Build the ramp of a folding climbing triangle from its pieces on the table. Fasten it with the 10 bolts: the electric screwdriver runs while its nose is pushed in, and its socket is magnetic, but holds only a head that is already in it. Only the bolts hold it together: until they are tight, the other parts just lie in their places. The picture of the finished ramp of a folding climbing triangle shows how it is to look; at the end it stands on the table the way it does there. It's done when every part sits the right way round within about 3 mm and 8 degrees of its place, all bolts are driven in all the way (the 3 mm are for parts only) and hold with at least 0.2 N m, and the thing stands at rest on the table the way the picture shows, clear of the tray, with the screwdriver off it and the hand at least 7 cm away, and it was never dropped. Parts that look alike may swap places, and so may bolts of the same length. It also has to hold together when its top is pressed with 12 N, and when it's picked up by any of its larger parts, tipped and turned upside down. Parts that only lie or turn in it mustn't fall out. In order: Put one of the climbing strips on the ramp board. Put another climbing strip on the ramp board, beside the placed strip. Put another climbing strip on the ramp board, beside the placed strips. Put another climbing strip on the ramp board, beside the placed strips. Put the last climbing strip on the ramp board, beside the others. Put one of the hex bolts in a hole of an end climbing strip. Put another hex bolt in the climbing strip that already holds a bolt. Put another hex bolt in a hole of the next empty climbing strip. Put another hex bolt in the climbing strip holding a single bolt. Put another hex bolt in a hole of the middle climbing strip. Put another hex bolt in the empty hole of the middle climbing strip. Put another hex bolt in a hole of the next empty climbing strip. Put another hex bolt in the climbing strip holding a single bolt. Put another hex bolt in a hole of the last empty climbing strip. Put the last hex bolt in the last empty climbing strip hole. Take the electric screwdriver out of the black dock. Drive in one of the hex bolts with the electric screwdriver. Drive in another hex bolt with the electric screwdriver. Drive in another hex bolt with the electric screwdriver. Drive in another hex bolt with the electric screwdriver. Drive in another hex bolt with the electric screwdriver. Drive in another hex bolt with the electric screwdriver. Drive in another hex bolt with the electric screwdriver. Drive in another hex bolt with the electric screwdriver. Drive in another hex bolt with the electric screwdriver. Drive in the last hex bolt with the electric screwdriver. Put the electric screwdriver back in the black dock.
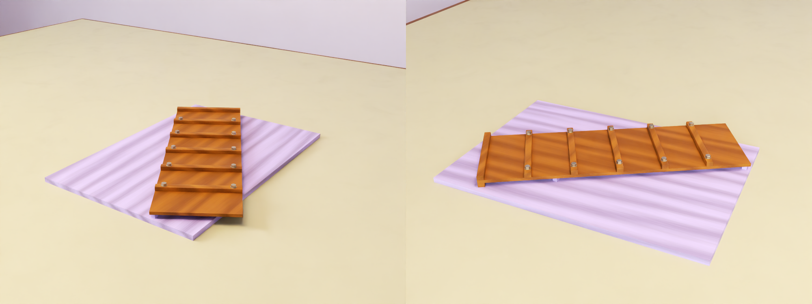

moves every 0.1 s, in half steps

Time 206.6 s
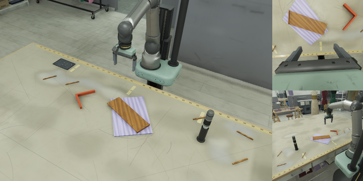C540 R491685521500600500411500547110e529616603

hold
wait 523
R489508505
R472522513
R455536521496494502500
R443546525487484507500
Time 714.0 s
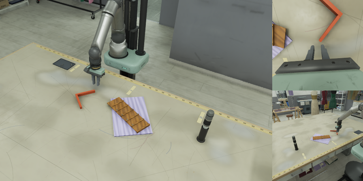C540 R443740548498600496411500546022e471624615

R462498544511534491500
R463500542513534492500
R465500542511534491500
R465498542511532491500
R464496544509532491500
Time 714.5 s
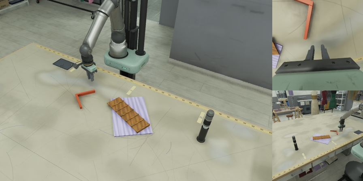C540 R433739560506600506430500572022e467624616

R462498544509534491500
R462500544507530491500
R463500542505520493500
R470500535502510496500
R486500518502504498500
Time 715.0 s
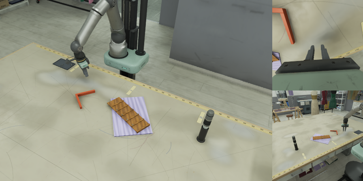C540 R423739571515598509448500586022e461624618

hold
R500500500
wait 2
B500501500
B501509500
B501524500
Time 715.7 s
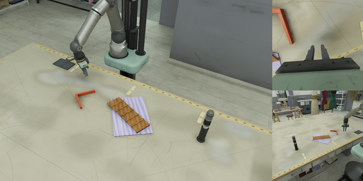C540 R424739571515598509449500586022e462624617

B500539500
B500549500
B500550500
B501543500
B501531500
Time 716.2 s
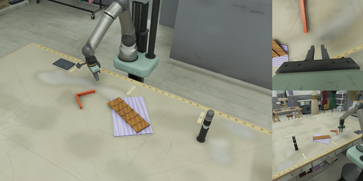C540 R445739559515598510449500586022e483624605

B500514500
hold
hold
hold
hold
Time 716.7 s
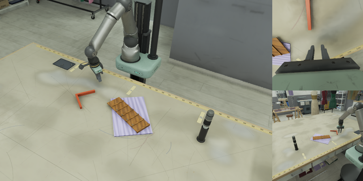C540 R448739558515598510449500586022e486624604

hold
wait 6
R500500502
R486498516500504498500
R470498535502510496500
R460498544503520492500
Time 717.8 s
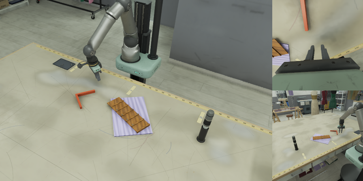C540 R445739561517598510452500588022e485623605

R460498546505528491500
R460498544505532489500
R463498540506534487500
R461500538504534486500
R461500540502534486500
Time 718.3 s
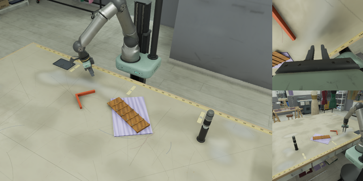C540 R434738573530595507480500598022e477625605

R461498542502534486500
R461498542501534488500
R463498540499534488500
R463496542500532486500
R463496542498532486500
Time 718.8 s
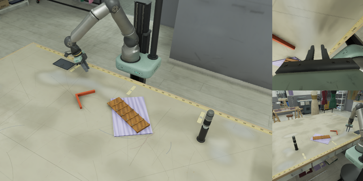C540 R423737584543590495512500599022e466628606

R461496542497534488500
R459494541497534488500
R459496539495532487500
R461496540493532487500
R461494542493534487500
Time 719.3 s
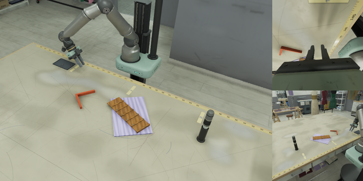C540 R412736595549584477543500590022e455631610

R459496541493534489500
R459498541493534489500
R461498540493534489500e462520518
R463500542491532491500
R461500542489532491500
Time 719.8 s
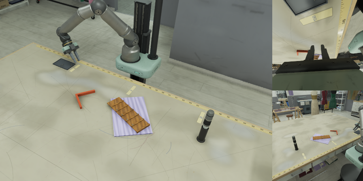C540 R401735607547576456569500572022e444636616

R458498543489534491500
R461500542491534493500
R463502542489534493500
R458506545489532493500
R454510549489530495500
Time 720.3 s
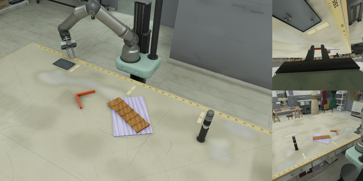C540 R390736619535567435588499547022e434641625

R463518540492522497500
R474526529496512500500
R486520514
hold
hold
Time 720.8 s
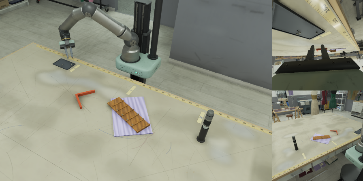C540 R384740625528564429593500537022e428647630

hold
hold
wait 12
R500502500500500500490
R500512500
R500524498
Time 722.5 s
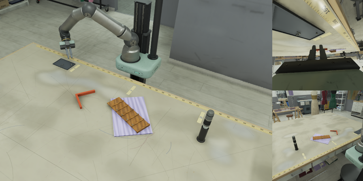C540 R384742625528564429593500537012e428647630

R500534496
R500540496500498498500
R500538498e481526492
R502532496
R502522496
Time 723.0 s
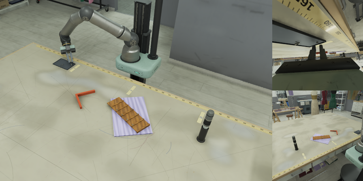C540 R384751624530564429593499538012e423653629

R502516500
R500512500
R500508500
R500506500
R500504500
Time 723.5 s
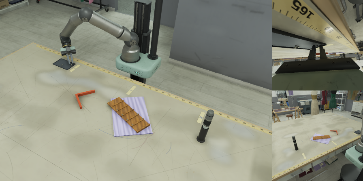C540 R384754624530564429593499538012e422655629

R500502498
hold
hold
hold
hold
hold
hold
hold
hold
R500502500500500500488
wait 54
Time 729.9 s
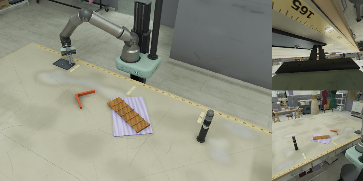C540 R384754624530564429593499538006e422655629

R502492500
R504468498
R514444488504500502500
R532436468508498503500
R550444450513496506500
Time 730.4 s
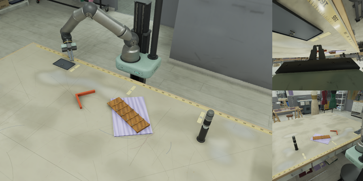C540 R389742619529567432592499538006e430645627

R562460437519494508500
R567476432523494509500e596436453
R567488430525494509500
R567494430525494511500
R569498430523494511500
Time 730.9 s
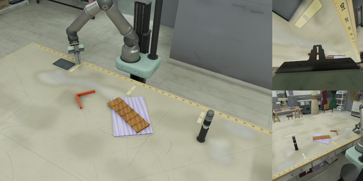C540 R408737600524583450590500543006e456628616

R569502432523494511500
R569502432525494511500
R571500430525494513500
R571498428523494513500
R571498428523494511500
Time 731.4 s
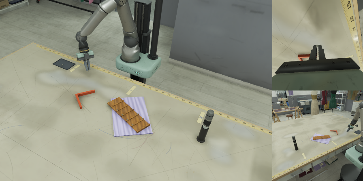C540 R427737581516595472588499548006e479620616

R569498430523494513500
R569498430523494513500
R571500430523494513500e557504475
R571502428523494513500
R571500430521494513500
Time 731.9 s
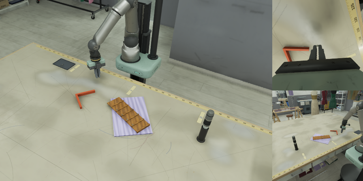C540 R447737562505600494585499553006e495620611

R569498432521494513500
R567500430520494515500
R569502430522494515500
R571502432522494515500
R571500430520494515500
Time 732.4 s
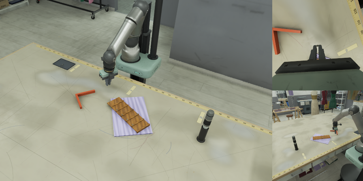C540 R466737543490599514581500558006e512627598

R571500428520494515500
R569502428520494515500e566562441
R569504430520494515500
R569506432520496517500
R567510432518496516500
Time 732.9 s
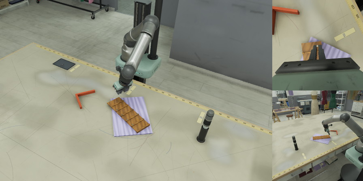C540 R485738523475591532579500562006e528644582

R564518435517494512500
R562526441511496507500
R550534452505498505500
R530538471
R511534489500500500500
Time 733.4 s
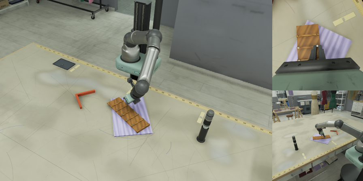C540 R498746511469587538577500564006e534662571

R502516498
hold
hold
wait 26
R500502500
R500506500
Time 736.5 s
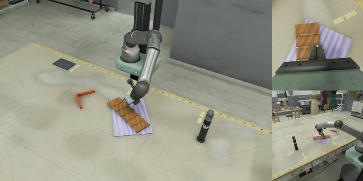C540 R498747511469587538577500564006e534663571

R498510502
R498510502
R498508500
R500506500
R500506500
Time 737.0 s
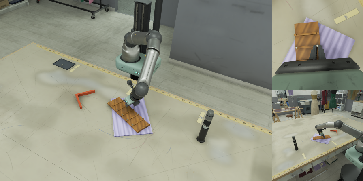C540 R497750511469587538577500564006e534664570

R500506500
R500506500
hold
hold
hold
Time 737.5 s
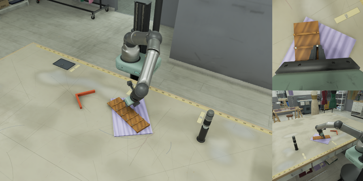C540 R497751511469587538577500564006e534664570

hold
hold
hold
hold
hold
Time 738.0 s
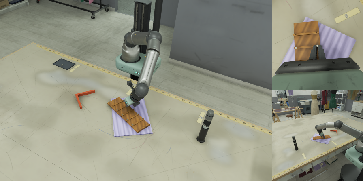C540 R497751511469587538577500564006e534664570

hold
R500502500
R500504500
R498504500
R498504500
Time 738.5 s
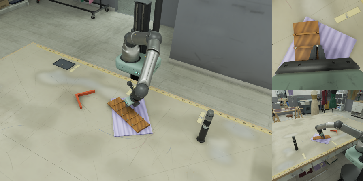C540 R497751511469587538577500564006e534664570

hold
R500502500502500500514
R500502500500500500507
hold
R500500500500500500500
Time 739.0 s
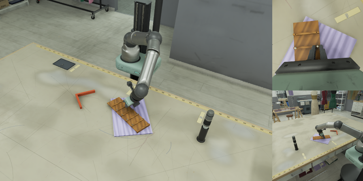C540 R497752511469587538577499564013e534665570

R500500500
hold
hold
hold
hold
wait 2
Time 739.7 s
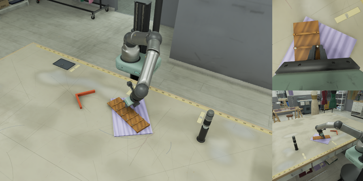C540 R497752511469587538577499564013e534665569

hold
hold
hold
hold
hold
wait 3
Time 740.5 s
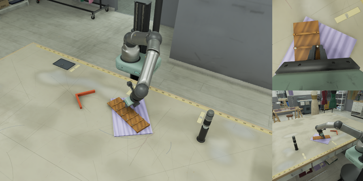C540 R497752511469587538577499564013e534665569

hold
hold
hold
hold
hold
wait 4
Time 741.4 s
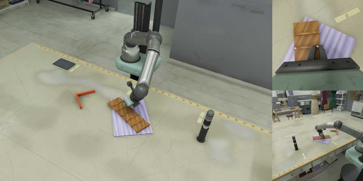C540 R497752511469587538577499564013e534665569

hold
hold
hold
hold
hold
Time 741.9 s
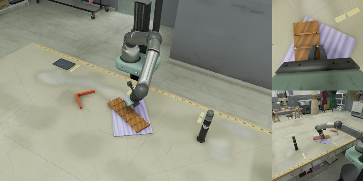C540 R497752511469587538577499564013e534665569

hold
hold
hold
hold
hold
hold
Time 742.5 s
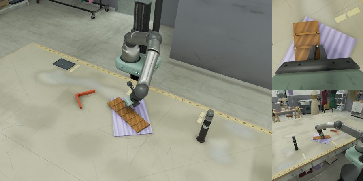C540 R497752511469587538577499564013e534665569

hold
hold
hold
hold
hold
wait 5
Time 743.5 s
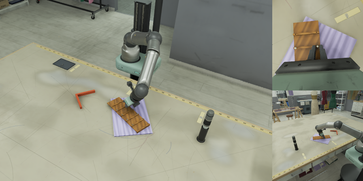C540 R497752511469587538577499564013e534665570

hold
hold
hold
hold
hold
hold
